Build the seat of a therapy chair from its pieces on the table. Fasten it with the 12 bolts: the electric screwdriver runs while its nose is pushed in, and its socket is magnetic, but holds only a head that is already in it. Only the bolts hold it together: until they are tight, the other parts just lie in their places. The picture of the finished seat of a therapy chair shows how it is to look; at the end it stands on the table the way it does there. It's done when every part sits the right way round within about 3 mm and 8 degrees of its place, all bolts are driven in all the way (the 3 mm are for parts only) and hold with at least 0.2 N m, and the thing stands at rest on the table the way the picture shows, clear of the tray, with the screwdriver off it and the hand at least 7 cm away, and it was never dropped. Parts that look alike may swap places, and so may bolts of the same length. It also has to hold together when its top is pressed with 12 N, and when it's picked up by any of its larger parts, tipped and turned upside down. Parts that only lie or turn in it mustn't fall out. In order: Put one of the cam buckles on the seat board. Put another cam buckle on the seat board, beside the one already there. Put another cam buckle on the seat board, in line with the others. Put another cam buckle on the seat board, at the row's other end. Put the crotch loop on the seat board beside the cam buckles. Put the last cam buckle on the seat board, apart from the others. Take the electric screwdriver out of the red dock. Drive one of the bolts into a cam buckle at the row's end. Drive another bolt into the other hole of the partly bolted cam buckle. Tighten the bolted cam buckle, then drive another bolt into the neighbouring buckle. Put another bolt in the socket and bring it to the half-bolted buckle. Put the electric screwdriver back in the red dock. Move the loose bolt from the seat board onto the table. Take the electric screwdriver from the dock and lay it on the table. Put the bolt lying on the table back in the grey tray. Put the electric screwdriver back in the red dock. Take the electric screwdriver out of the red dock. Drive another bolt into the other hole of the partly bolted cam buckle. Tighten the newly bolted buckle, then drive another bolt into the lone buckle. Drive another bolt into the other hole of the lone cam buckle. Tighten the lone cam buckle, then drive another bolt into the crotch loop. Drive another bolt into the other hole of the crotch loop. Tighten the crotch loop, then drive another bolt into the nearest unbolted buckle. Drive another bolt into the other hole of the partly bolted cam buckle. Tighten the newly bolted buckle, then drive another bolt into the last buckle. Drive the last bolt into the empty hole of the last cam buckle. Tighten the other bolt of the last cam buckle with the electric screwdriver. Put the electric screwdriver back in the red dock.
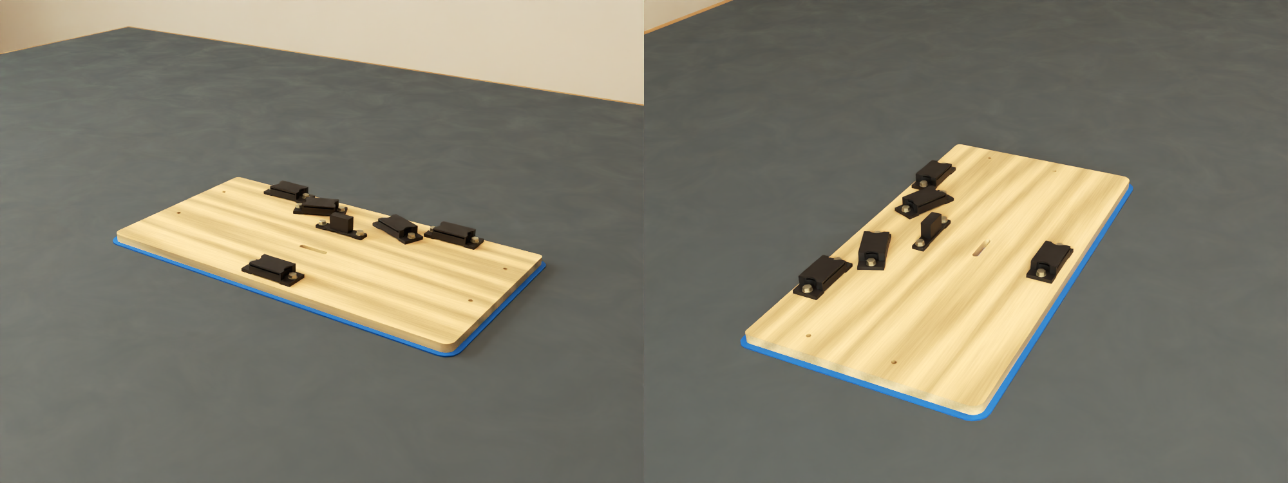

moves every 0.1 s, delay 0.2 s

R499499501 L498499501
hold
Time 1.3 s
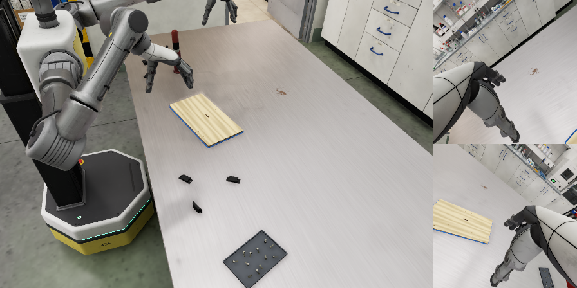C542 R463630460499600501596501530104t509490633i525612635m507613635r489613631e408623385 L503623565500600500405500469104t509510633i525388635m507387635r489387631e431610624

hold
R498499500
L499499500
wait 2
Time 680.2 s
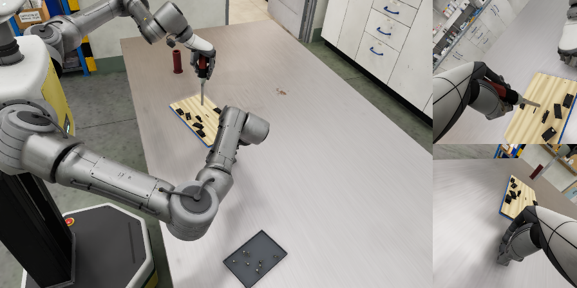C542 R511698449496600498459500591000t518539622i519562624m507547580r489543571e486641351 L488648508496600509400497495001t516462634i530434638m505456627r489453560e410605573

Lt500458479
Lt500458479
R499500500 Lt500458479
Lt500458479
R499500499 Lt500458479
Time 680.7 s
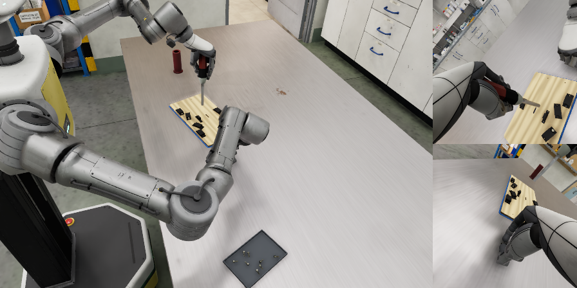C542 R511698449496600498459500591000t518539622i519562624m507547580r489543571e486641351 L488648508496600509400497495001t516462634i529434638m505456627r489453560e410605573

Lt500458479
Lt500458479
Lt500458479
Lt500458479
Lt500458479
Lt500458479
Rt500504500i500497500 Lt500458479
R500501499t501505500i501496500 Lt500458479
R500502499i501496500 Lt500458479
Rt501504500i501496501 Lt500458479i489536482
Ri500497501 Lt500458479
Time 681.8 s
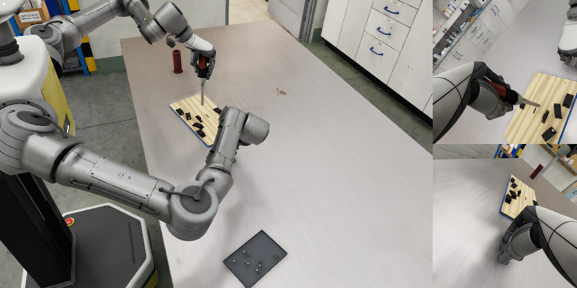C542 R511698449496600498459500591000t518543622i519559623m507547580r489543571e486641351 L488648508496600509400497495001t516462634i529434638m505456627r489453560e410605573

Rt500501500i499500500 Lt500458479
Rt500503498i500498498m500500498r500501498 Lt500458479
Rt500504498m500500496r500500497 Lt500458479
Ri500496499r500500497 Lt500458479
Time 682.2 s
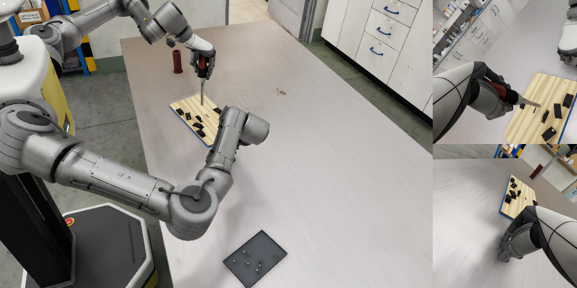C542 R511698449496600498459500591000t519545622i520557623m507547580r489543571e486641351 L488648508496600509400497495001t516462634i530434638m505456627r489453560e410605573

Rt500504499i500497499m500500497r500500497 Lt500458479
Rt500504499m500500497r500500497 Lt501458479
Rt500504499m500500497r500500497 Lt501458479
Rt500504499m500500497r500500497 Lt501458479
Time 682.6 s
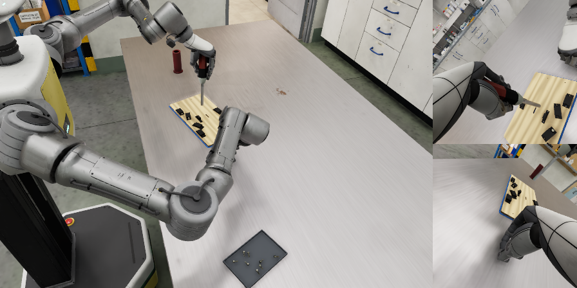C542 R511698449496600498459500591000t519545622i520557622m507547575r489544567e486641351 L488648508496600509400497495001t516462634i530434638m505456627r489453560e410605573

Rt500504499m500500497r500501497 Lt501458479
R499501500t500504499 Lt501458479
Rt500504499m500501498r500501498 Lt501458479
Rt500504499r500501499 Lt501458480
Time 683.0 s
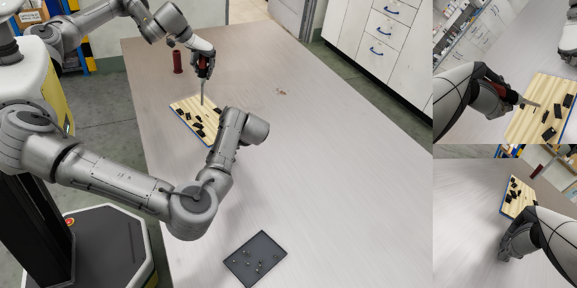C542 R511698448496600498459500591000t519545622i520557622m507547571r489544563e486641351 L488648508496600509400497495001t516462634i530434638m505456627r489453560e410605573

R499499500t500504498 Lt501458480
R499496500t500504498 Lt501458480
R499490498501499498500t500504499 Lt501458479
R500481494503496495500t500504499e500489493 Lt501458479
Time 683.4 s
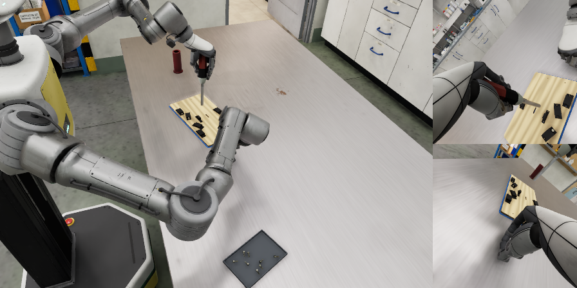C542 R511698449496600498459500591000t519545622i520557623m507548570r489545562e486641351 L488648508496600509400497495001t516462634i530434638m505455627r489453560e410605573

R502476489505492491500t500504499 L500497497t502458479i488536482
R503475483508488487500t500503498 L505497493498501501500t502458479
R504478478511485484500t500503498i501496498 L513496486495501502500t502458480
R506483477513484482500t500503498 L522492476492500503500t502459480
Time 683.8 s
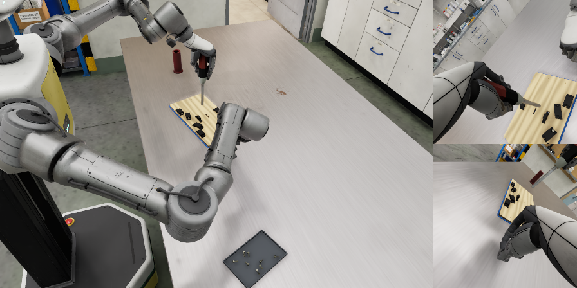C542 R513690446506600504451499587000t519546622i519558623m507548570r489545562e485636344 L489648507496600508400496495001t516462634i530434638m505455627r489453560e411604572

R506490476514483482500t500504499 L528490469490500504500t502459480
R507498475515482483500t499504499 L531490466488500504500t502459479
R507506475517482485500t499504499 L530493464487500504500t502458479i488537481
R507514475518483486500t499503498 L528496463487500504500t502459480
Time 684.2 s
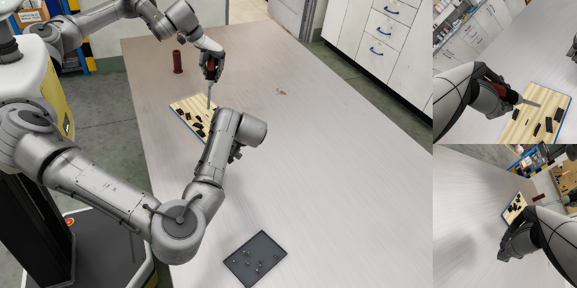C542 R517684437529592528431499572000t519546622i520557623m507548570r489545562e477637329 L499645496490599495401490497001t516462634i530434638m505455627r489453560e423605564

R507518476517484487500t499503498 L528500462487501504500t502459480
R505521480514487490500t499503498 L529505463487501504500t502459479
R503520487510491493500t499504499i500497499 L530509464487500504500t502459479i489537481
R501515494506495496500t499504499e496512501 L530511466487500503500t502459480
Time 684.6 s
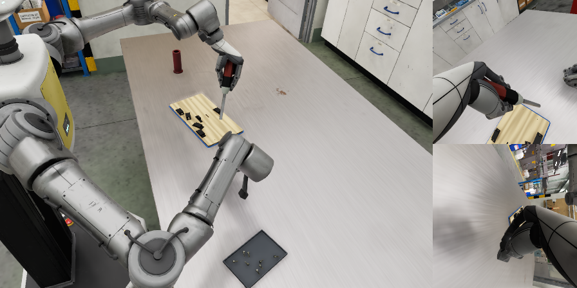C542 R520689427535574558415499553000t519545622i520557623m507548570r489545562e468647321 L512645479482596477402482501001t516462634i529435638m505455627r489453560e436610553

R500510498t499504499 L529512468487500503500t502459480
R499505500t499504498 L526515471488500503500t502459480
R499503501t499503498i501496498 L522516474490499502500t502459480
Rt499503498 L513515479494499501500t502459480e511512479
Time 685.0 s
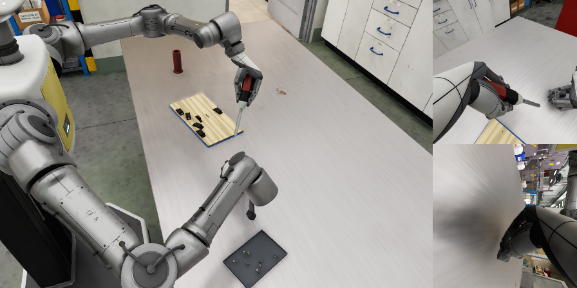C542 R521696425534567566412499547000t519546622i519557623m507548570r489545562e467650321 L525650463475588459403475505001t516462634i528435638m505455627r489453560e445617539

Rt499504498 L505513485497500500500t502459480
R498498500t499504498 L500509491t502459480
Rt499504498 L497505496499499499500t502459480
Rt499504498 L497502499t502459480
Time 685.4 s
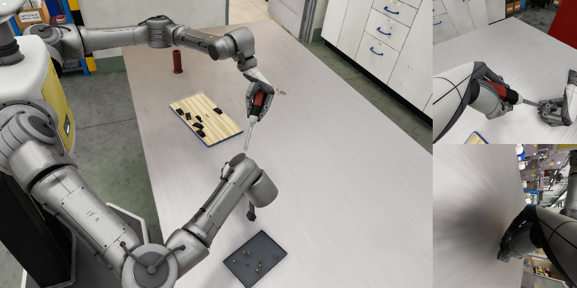C542 R521696425534567565412499547000t519545622i520557623m507548570r489545562e467651321 L531657454473584453404473507000t517462634i528435638m505455627r489453560e448621533

Rt499504498 Lt502459480
Rt499504498 Lt502459480
Rt499504498 Lt502459480
Rt499504498 L499498501t502459480
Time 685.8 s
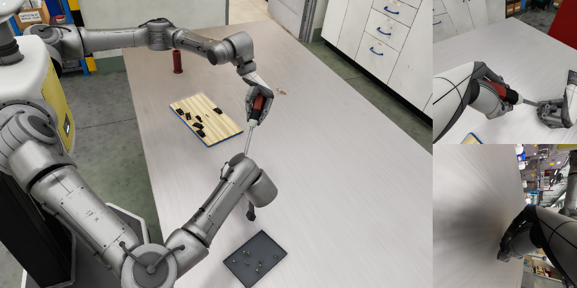C542 R521696425534567565412499547000t519545622i520557623m507548570r489545562e467651321 L530658453474584452404474507000t517462634i528435637m505455627r489453560e448622533

Rt499504499 Lt502459480
Rt499504499 Lt502459480
Rt499504498 Lt502459480
Rt499504498 Lt502459480
Rt499504498 Lt502459480
Rt499504498 Lt502459480
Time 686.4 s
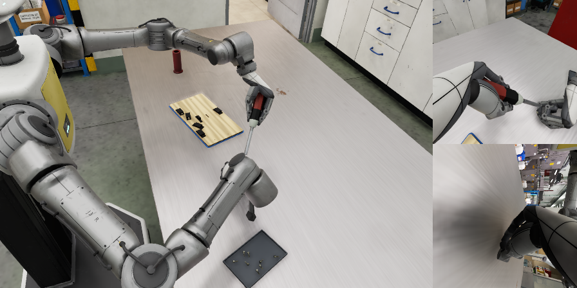C542 R521696425534567565412499547000t519545622i520557623m507548570r489545562e467651321 L531658453474584452404474507000t517462634i528435637m505455627r489453560e448622533

Rt499504498 Lt502459480
Rt499504498 Lt502459480
Rt499504498 Lt502459480
Rt499504498 Lt502459480
Rt499504498 Lt502459480
Rt499504498 Lt502459480
Rt499504498 Lt502459480
Rt499504498 Lt502459480
Rt499504498 Lt502459480
Rt499504498 Lt502459480
Rt499504498 Lt502459480
Rt499504499 Lt502459480
Rt499504499 Lt502459480
Rt499504498 Lt502459480
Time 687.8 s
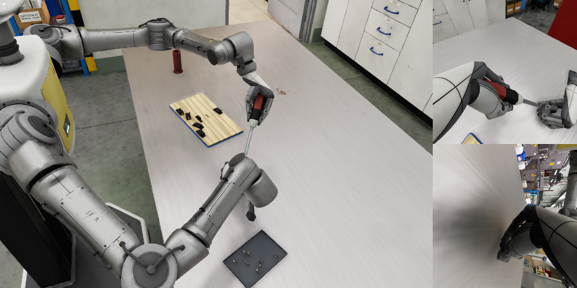C542 R521696425534567565412499547000t519545622i520557623m507548570r489545562e467651321 L531658453474584452404474507000t517462634i528435637m505455627r489453560e448622533

Rt499504498 Lt502459480
Rt499504498 Lt502459480
Rt499504498 Lt502459480
Rt498504498 Lt502459480
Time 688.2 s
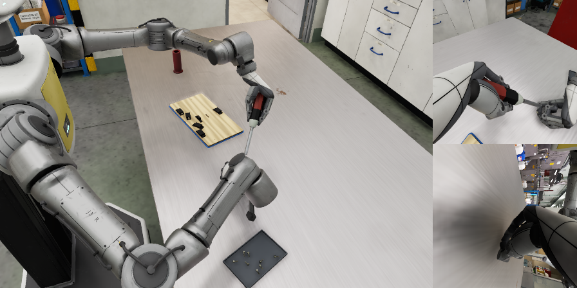C542 R521696425534567565412499547000t519545622i520557623m507548570r489545562e467651321 L531658453474584452404474507000t517462634i528435637m505455627r489453560e448622533

Rt498504498 Lt502459480
Rt498504498 Lt502459480
Rt498504498 Lt502459480
Rt498504498 Lt502459480
Rt498504498 Lt502459480
Rt498504498 Lt502459480
Rt498504498 Lt502459480
Rt498504498 Lt502459480
Rt498504498 Lt502459480
Rt498504498 Lt502459480
Rt498504498 Lt502459480
Rt498504498 Lt502459480
Rt498504498 Lt502459480
Rt498504498 Lt502459480
Rt498504498 Lt502459480
Rt498504499 Lt502459480
Rt498504499 Lt502459480
Rt498504498 Lt502459480
Rt498504498 Lt502459480
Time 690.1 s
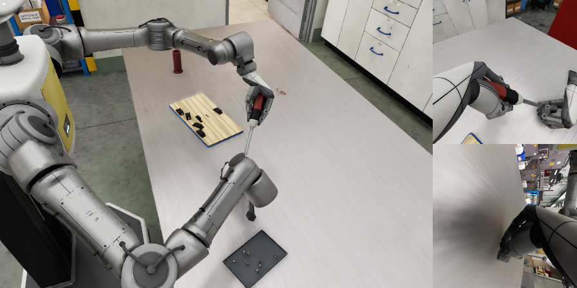C542 R521696425534567565412499547000t519545622i520557623m507548570r489545562e467651321 L531658453474584452404474507000t517462634i528435637m505455627r489453560e448622533

Rt498504498 Lt502459480
Rt498504498 Lt502459480
Rt498504498 Lt502459480
Rt498504498 Lt502459480
Rt498504498 Lt502459480
Rt498504498 Lt502459480
Rt498504498 Lt502459480
Rt498504498 Lt502459480
Rt498504498 Lt502459480
Rt498504498 L498501500t502459480
Rt498504498 L497506500t502459480
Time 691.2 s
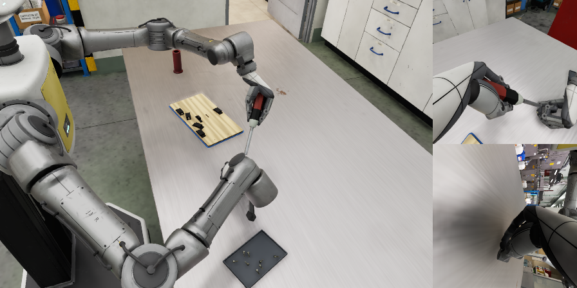C542 R521696425534567565412499547000t519545622i520557623m507548570r489545562e467651321 L531658453474584452404474507000t517462634i528435637m505455627r489453560e448622533

Rt498504498 L496512500t502459480
Rt498504498 L495516500t502459480
Rt498504498 L495519500t502459480
Rt498504498 L495518500t501462481i491533481m500506496
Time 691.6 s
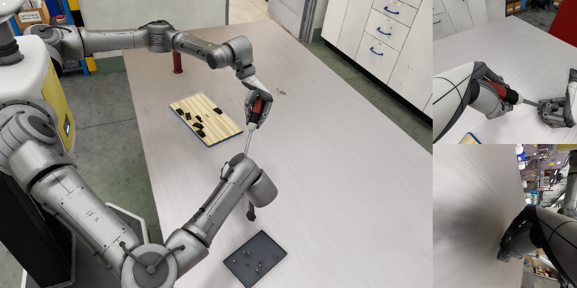C542 R521696425534567565412499547000t519545622i520557623m507548570r489545562e467651321 L530664453474584452404474507000t517459634i527440636m505455627r489453560e447626534

Rt498504498 L496513500t505464478i494521490m500505498
Rt498504498 L497508500t505464478
Rt498504498 L498505500t505465478
Rt498504499 L499499501t504468479i492525488m499503499
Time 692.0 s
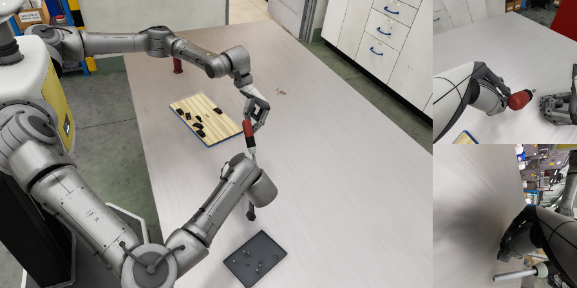C542 R521696425534567565412499547000t519545622i520557623m507548570r489545562e467651321 L528670453474584452404474507000t519447630i527443636m505460626r489453560e446630534

Rt498504499 L499496501t504468479
Rt498504498 Lt504468479
Rt498504498 Lt504467479m500503498
Rt498504498 Lt503470482i492523489m500502499
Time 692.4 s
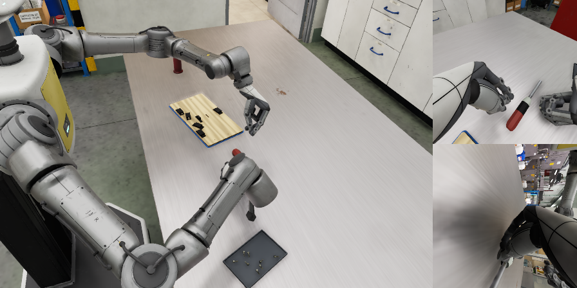C542 R521696425534567565412499547000t519545622i520557623m507548570r489545562e467651321 L528670453474584452404474507000t519446630i528443636m505461626r489453560e446630534

Rt498504498 Lt503473484i492522490m500501500
Rt498504498 Lt503475485i493521490m500500501r500500501
Rt498504498 Lt502476487i493520491m500499501r500501501
Rt498504498 Lt502478488m500499501
Rt498504498 Lt502477488r500501501
Rt498504498 Lt501483491i495517493m500497502
Rt498504498 Lt501485492i496516493m501496502r500500502
Rt498504498 Lt501482491i496518493m500497502r500500502
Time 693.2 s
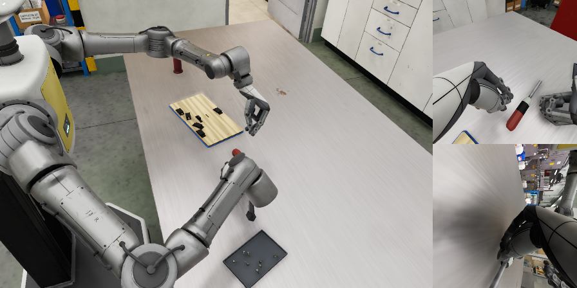C542 R521696425534567565412499547000t519545622i520557623m507548570r489545562e467651321 L528670453474584452404474507000t519447632i526441637m505459628r489454562e446630534

Rt498504498 Lt504470481i494525488m499504497r500500501
Rt498504498 Lt503473484i492521490m500503497r500500499
Rt498504498 Lt503475485m500503498
Rt498504498 Lt502476486m500501500
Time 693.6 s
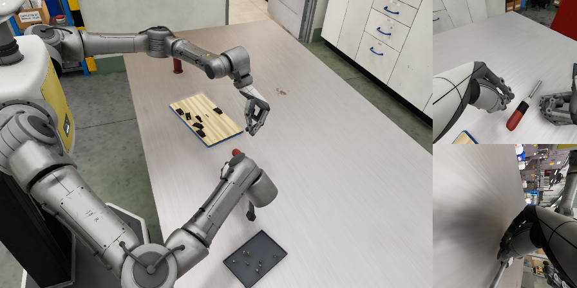C542 R521696425534567565412499547000t519545622i520557623m507548570r489545562e467651321 L528670453474584452404474507000t520444631i529442636m505460627r489454563e446630534

Rt498504498 Lt503471481i491523489m499503498
Rt498504498 Lt503474484i491521490m500502498r500499499
Rt498504498 Lt502478488i492519492m500500499r500500499
Rt498504498 Lt502479488i493521491m500499501
Rt498504498 Lt502477486i492522490m500500501
Rt498504498 Lt501483490i492518492m500498501r500500501
Rt498504499 Lt500487493i493516493m500497502
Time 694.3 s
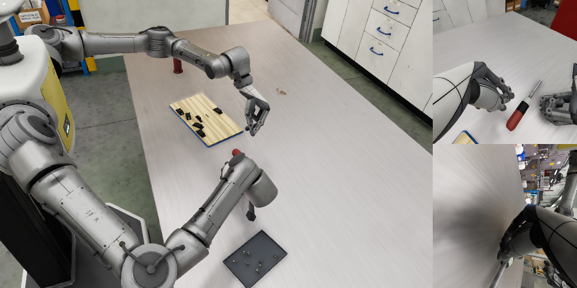C542 R521696425534567565412499547000t519545622i520557623m507548570r489545562e467651321 L528670453474584452404474507000t520443630i529442637m505459627r489454561e446630534

Rt498504499 Lt501481489i493519491m500499500r500500502
Rt498504498 Lt504470480i492526487m499506496r499500500
Rt498504498 Lt504470480r500500499
Rt498504498 Lt503474482i489520490
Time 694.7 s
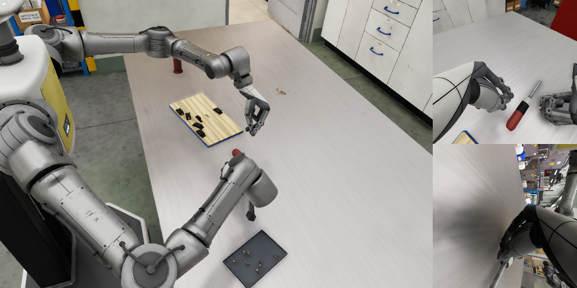C542 R521696425534567565412499547000t519545622i520557623m507548570r489545562e467651321 L528670453474584452404474507000t520442630i531444635m505458628r489454563e446630534

Rt498504498 Lt501484490i492519492m500499501
Rt498504498 Lt500488493i492517493m501496503
Rt498504498 Lt500491494i493517493m501495503r500500501
Rt498504498 Lt499497499i495515495m501493505r500500502
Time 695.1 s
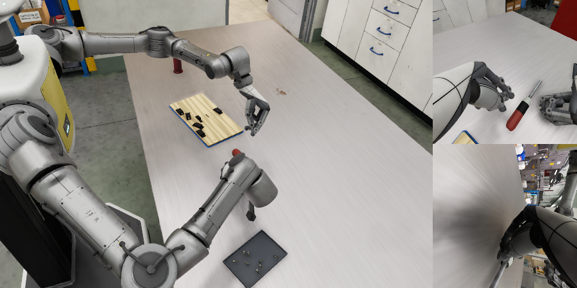C542 R521696425534567565412499547000t519545622i520557623m507548570r489545562e467651321 L528670453474584452404474507000t521440629i528439637m505460627r489454561e446630534

Rt498504498 Lt499497498i495516494r500501503
Rt498504498 Lt500490495i493517493m501496502
Rt498504498 Lt500492496i493516494m500498501
Rt498504498 Lt501483490i492520491m500503497
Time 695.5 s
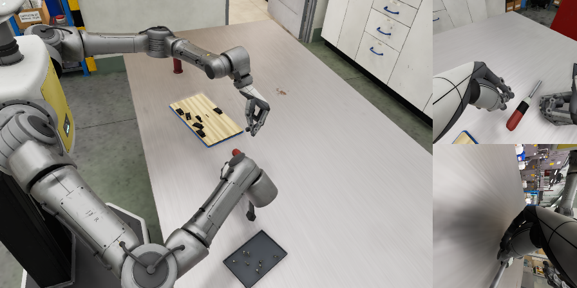C542 R521696425534567565412499547000t519545622i520557623m507548570r489545562e467651321 L528670453474584452404474507000t520441629i529441637m506456630r489455564e446630534

Rt498504498 Lt501484491i492520492m500502499r500500499
Rt498504498 Lt501480488i492523490m500504498r500499499
Rt498504498 Lt503474482i491528487m499505497r500499498
Rt498504498 Lt503475484i494530487m499504498r500499498
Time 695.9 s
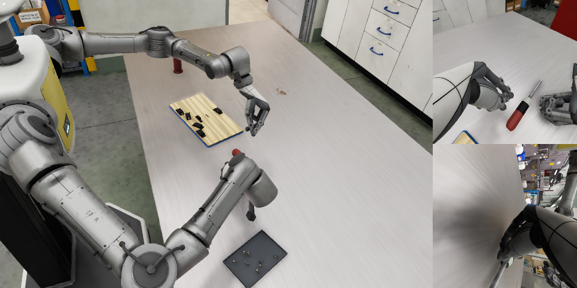C542 R521696425534567565412499547000t519545622i520557623m507548570r489545562e467651321 L528670453474584452404474507000t520441630i526437638m506459628r489455564e446630534

Rt498504498 Lt501485492i493522491m500498501
Rt498504498 Lt499493496i493517493m501494503r499500500
Rt498504498 Lt499497498i494515494m501492504r500501502
Rt498504498 Lt500489494i493518493m500497502
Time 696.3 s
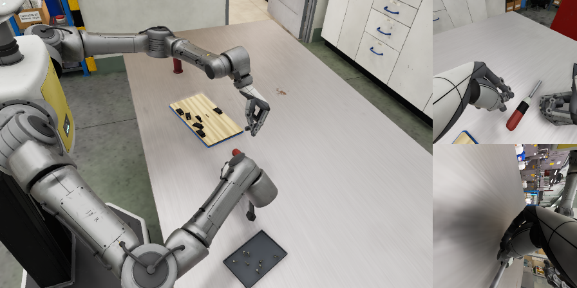C542 R521696425534567565412499547000t519545622i520557623m507548570r489545562e467651321 L528670453474584452404474507000t520441629i529440637m505459628r489454562e446630534

Rt498504499 Lt501481488i492523490m500503498
Rt498504499 Lt502475484i491526488m499506496r500500499
Rt498504498 Lt502475484m499506496r500499498
Rt498504498 Lt502475484
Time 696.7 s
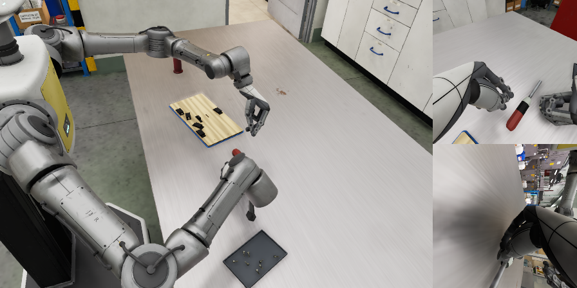C542 R521696425534567565412499547000t519545622i520557623m507548570r489545562e467651321 L528670453474584452404474507000t520441629i529439637m505459627r489455564e446630534

Rt498504498 Lt500487493i492520492m500498502
Rt498504498 Lt500492496i493517494m501495504
Rt498504498 Lt500492496r500501501
Rt498504498 Lt500491495m500497501
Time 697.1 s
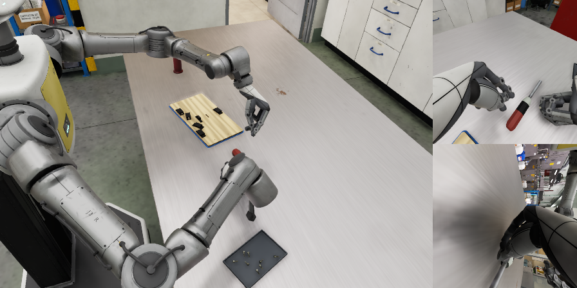C542 R521696425534567565412499547000t519545622i520557623m507548570r489545562e467651321 L528670453474584452404474507000t520440629i530441637m505459628r489454562e446630534

Rt498504498 Lt499500500i494511496m501494503r500501502
Rt498504498 Lt499499499m500495502r500500502
Rt498504498 Lt500488494i492517493m500501500
Rt498504498 Lt501483490i492519491m500504497
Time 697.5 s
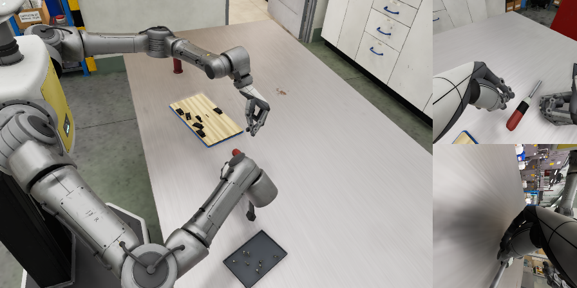C542 R521696425534567565412499547000t519545622i520557623m507548570r489545562e467651321 L528670453474584452404474507000t520443630i529441637m506454630r489455564e446630534

Rt498504498 Lt502478487i492522490m499507496r500500499
Rt498504498 Lt502478487
Rt498504498 Lt503471480i491530486m499506496r500499497
Rt498504498 Lt501483490i494524490m500499500
